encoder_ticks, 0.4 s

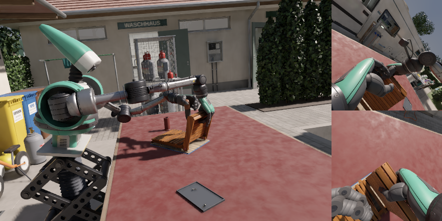R joints 106 -4 -97 23 96 -82 57, 677 -19 142, -39 32 -86, 78 -39 -49, 0, tips 30 42 122, 21 52 125, 4 46 124, -12 42 119, -27 84 110. L joints 52 28 -27 87 92 -44 41, 642 38 229, -7 -99 -15, -100 6 5, 28, tips 16 -24 124, 21 -67 125, 4 -67 125, -12 -68 121, -28 -70 110. Torso joints 181. Base. Camera 358 -1144 481, 12 97 -22, 99 -14 -9
3256,2008,940,2312,3138,1111,2691,0,30,42,122,21,52,125,4,46,124,-12,42,119,-27,84,110,2635,2370,1742,3041,3093,1546,2515,28,16,-24,124,21,-67,125,4,-67,125,-12,-68,121,-28,-70,110,181,0,0,2048

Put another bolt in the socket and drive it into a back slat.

3257,2009,938,2317,3136,1115,2695,0,23,81,99,19,29,113,5,36,117,-12,43,119,-28,85,110,2627,2369,1746,3044,3095,1554,2517,32,15,-21,124,21,-72,125,4,-72,125,-12,-73,121,-28,-75,110,181,0,0,2048
